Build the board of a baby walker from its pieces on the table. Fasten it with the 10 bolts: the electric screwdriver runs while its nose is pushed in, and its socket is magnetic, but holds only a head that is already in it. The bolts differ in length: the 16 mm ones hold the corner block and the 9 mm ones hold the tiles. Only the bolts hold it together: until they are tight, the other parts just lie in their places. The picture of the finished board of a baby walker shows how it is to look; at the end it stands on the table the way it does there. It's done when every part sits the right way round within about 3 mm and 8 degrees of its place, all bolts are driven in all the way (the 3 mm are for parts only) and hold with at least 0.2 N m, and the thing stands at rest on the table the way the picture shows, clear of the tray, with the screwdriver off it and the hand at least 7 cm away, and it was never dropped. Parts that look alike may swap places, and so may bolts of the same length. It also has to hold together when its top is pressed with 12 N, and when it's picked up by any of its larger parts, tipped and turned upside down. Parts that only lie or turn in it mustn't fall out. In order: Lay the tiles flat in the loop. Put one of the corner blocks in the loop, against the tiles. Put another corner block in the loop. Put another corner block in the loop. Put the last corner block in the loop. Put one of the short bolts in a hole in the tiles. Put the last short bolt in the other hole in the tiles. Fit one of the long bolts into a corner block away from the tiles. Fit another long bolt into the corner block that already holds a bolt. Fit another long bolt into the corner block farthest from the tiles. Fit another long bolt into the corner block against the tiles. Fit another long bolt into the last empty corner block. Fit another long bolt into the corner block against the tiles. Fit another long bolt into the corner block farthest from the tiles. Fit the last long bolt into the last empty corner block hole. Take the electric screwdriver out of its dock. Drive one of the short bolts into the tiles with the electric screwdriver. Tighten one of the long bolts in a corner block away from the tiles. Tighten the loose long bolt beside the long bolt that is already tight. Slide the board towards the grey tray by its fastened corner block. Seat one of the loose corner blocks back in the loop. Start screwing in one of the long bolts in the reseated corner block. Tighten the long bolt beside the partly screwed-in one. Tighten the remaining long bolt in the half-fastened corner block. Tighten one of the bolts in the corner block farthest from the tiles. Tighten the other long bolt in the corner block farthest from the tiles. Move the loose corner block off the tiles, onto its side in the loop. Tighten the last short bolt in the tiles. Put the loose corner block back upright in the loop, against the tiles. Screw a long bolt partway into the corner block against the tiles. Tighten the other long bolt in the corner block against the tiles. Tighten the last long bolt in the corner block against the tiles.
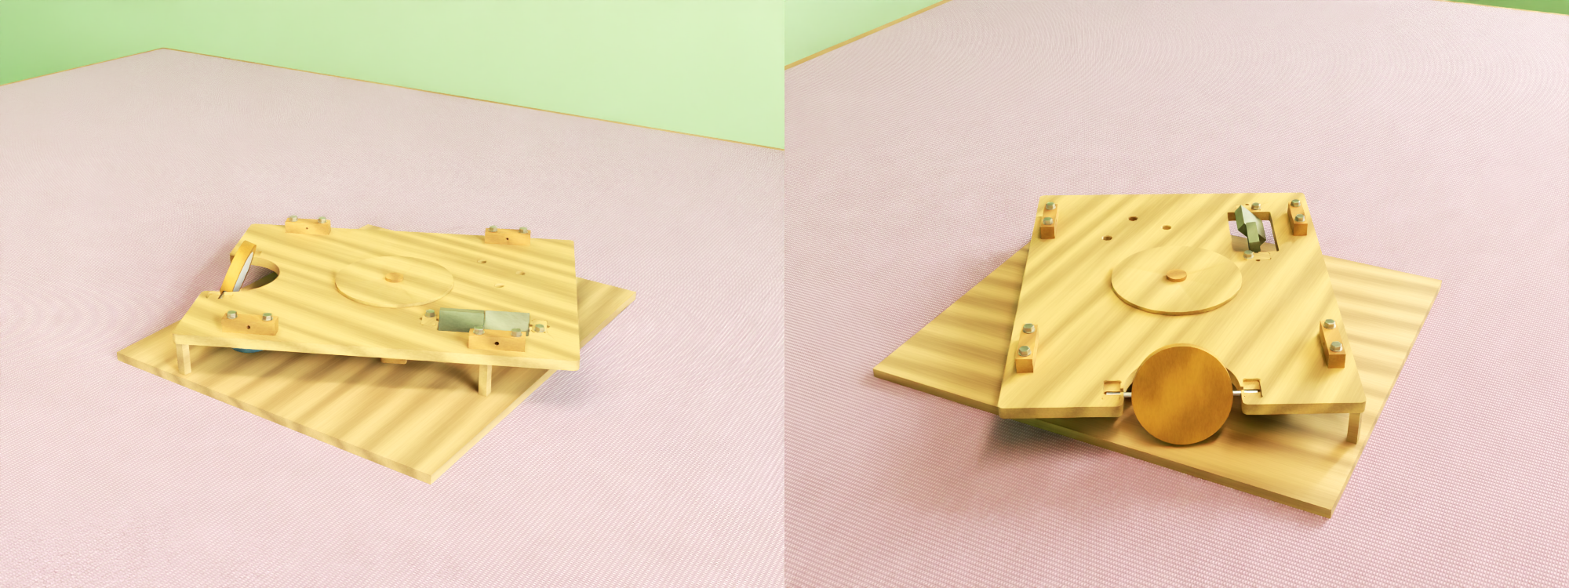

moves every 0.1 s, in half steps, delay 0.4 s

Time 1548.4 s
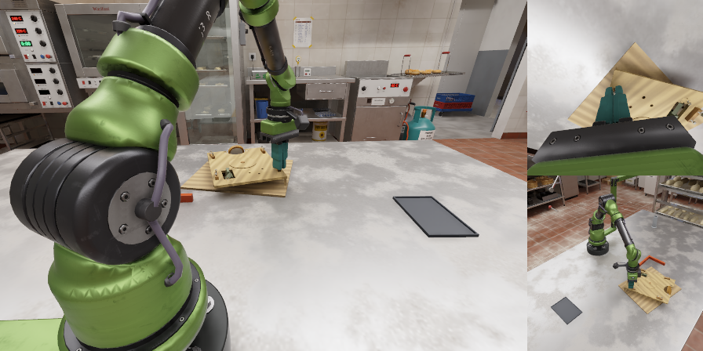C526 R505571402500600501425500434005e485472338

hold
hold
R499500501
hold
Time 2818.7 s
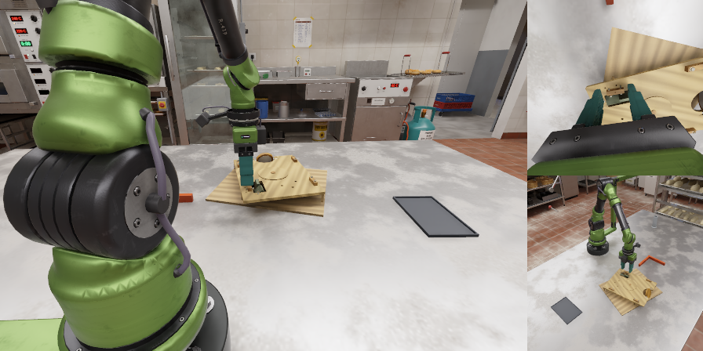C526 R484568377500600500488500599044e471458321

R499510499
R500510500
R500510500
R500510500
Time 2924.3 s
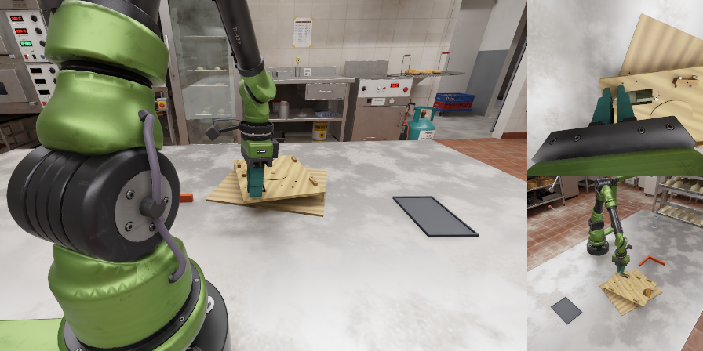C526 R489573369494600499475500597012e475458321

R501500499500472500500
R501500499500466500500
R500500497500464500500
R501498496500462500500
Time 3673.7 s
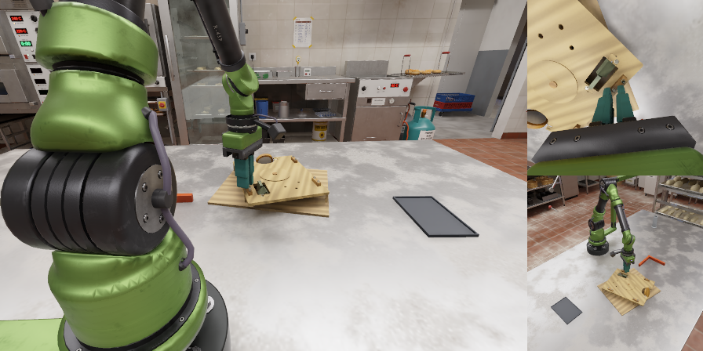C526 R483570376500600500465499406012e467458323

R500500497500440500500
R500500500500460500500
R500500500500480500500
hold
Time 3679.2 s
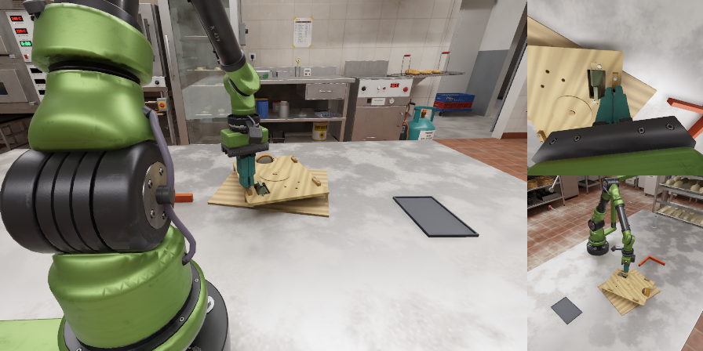C526 R484570376500600500409500459005e464459325

R504502498499578499500
R504504498500578500500
R504504498500580500500
R504504498501578499500
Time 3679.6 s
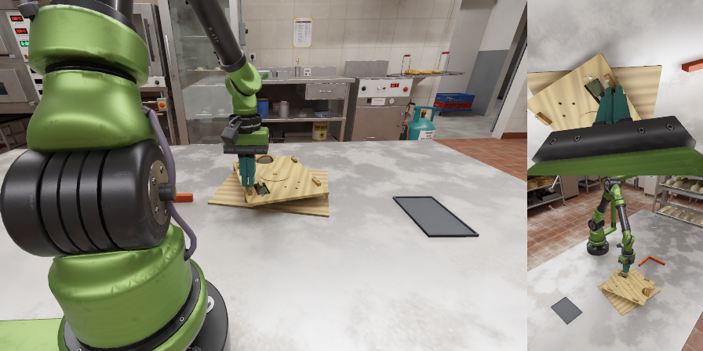C526 R485570377500600500401500516005e460459326

R503504500501578499500
R501504499501578499500
R501502499501578499500
R500502497501578499500
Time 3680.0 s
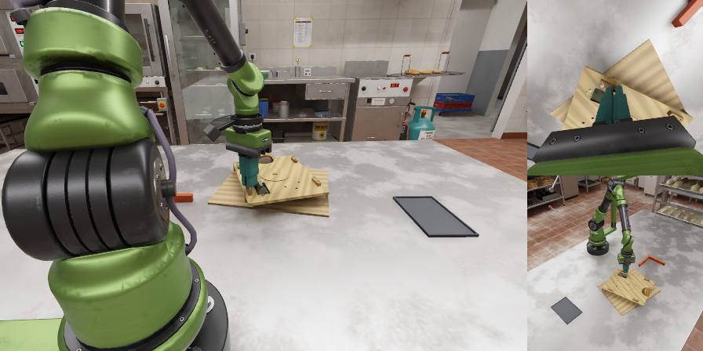C526 R486570376500600499426500568005e456461327

R500502497500568500500
R501500499500552500514
R501500499500532500507
R500500500501514499500
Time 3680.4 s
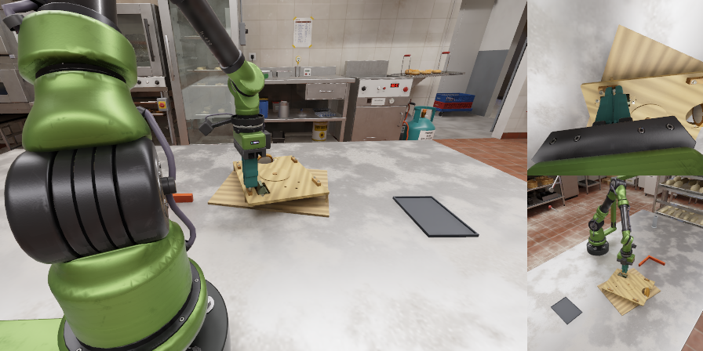C526 R486570375500600500475501597005e452462328

hold
hold
R500502500499490501497
R500502500500474500500
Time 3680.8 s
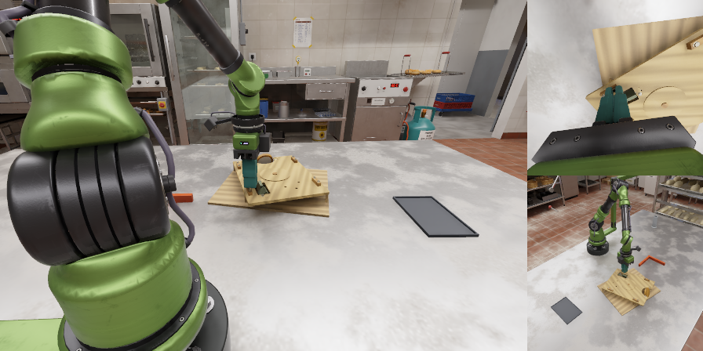C526 R487570375500600499515501599005e449463329

R500500503500452500500
R500500503500434500500
R500500506500424500497
R500500503500422500500
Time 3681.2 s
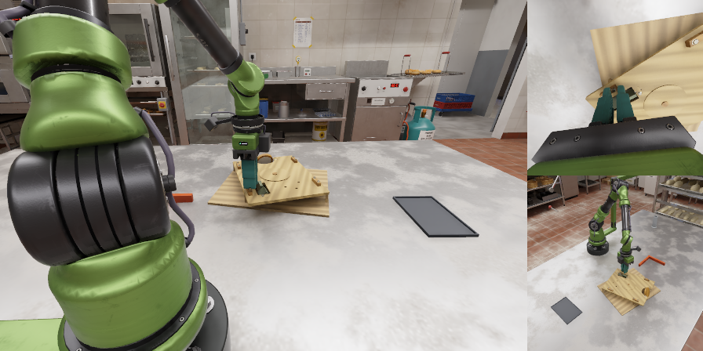C526 R487571375500600500514500599012e449463329

R497500503500422500500
R496500502500422500500
R496500502500422500500
R496498502500422500500
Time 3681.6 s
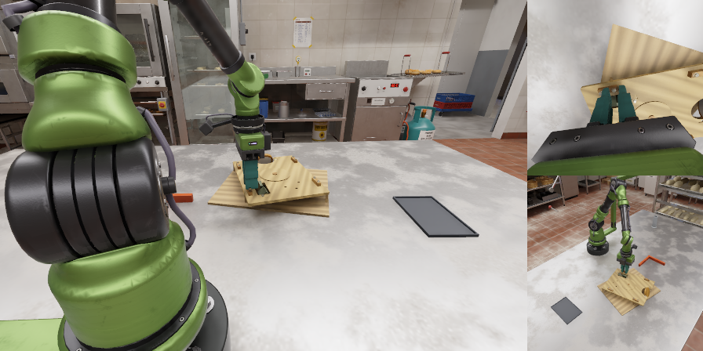C526 R487571375500600500477500597016e453461328

R494498503499422501500
R496500502497422500500
R497500500500422500503
R497500500500422500500e508498497
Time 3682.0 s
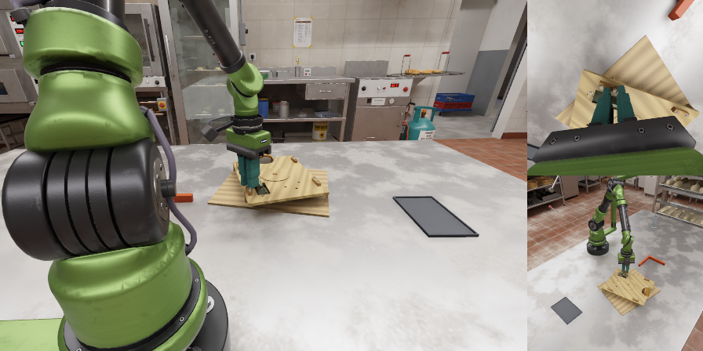C526 R486571376501600500423500563013e458460327

R496500502500422500500
R496500502500422500497
R496500499500422500500
R494500497500422500500
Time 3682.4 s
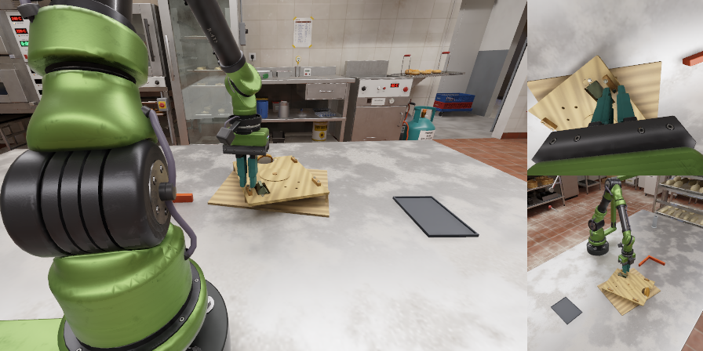C526 R485571376500600500401500511013e461459326

R494500497500422500508
R497500497500422500500
R498500496499422501500
R498500496499422501500
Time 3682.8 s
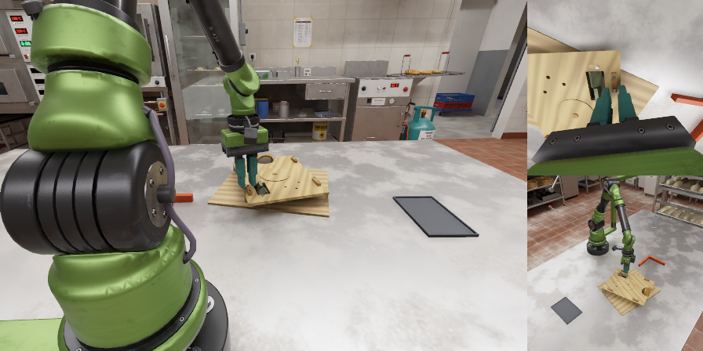C526 R484571376501600500411500455016e463459325

R498500496500422500500
R498500496500422500500
R500500494500420500500
R501500496500422500500
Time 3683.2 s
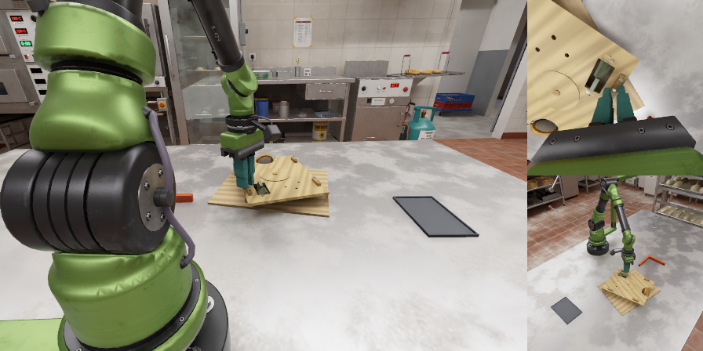C526 R483571376500600500450500413012e467458323

R501500499500432500500
R501500499500448500503
R500500497500468500500
R500500497500486500500
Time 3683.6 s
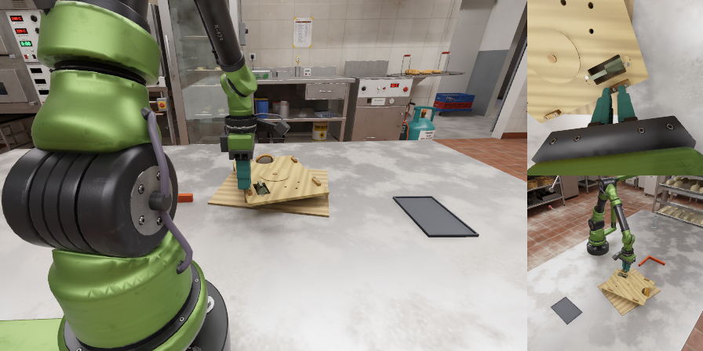C526 R483571375500600500506500400014e469458322

hold
R500500500500500500497
hold
hold
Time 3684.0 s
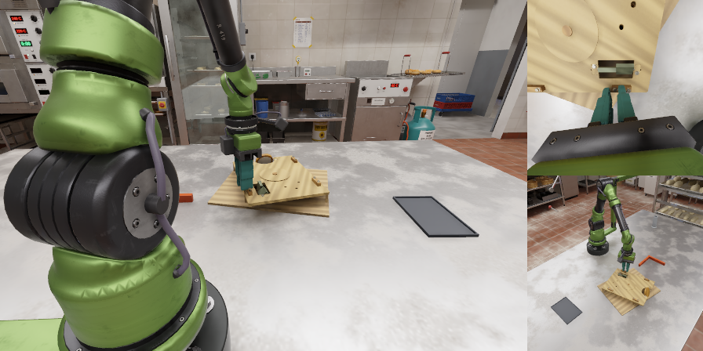C526 R483571374500600500544500410014e471458321

hold
hold
hold
hold
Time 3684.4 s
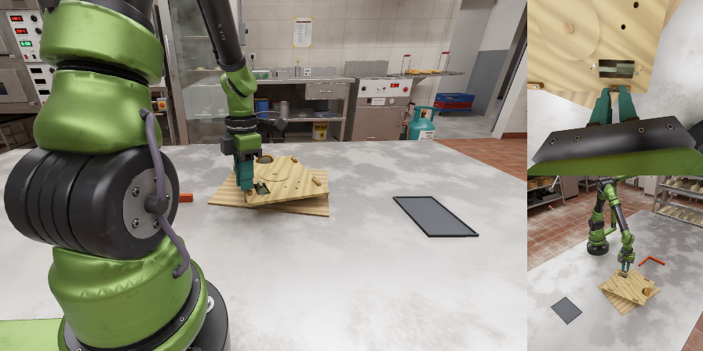C526 R483571374500600500546500411014e471458321

hold
R500500500500500500503
hold
hold
R500500500500500500497
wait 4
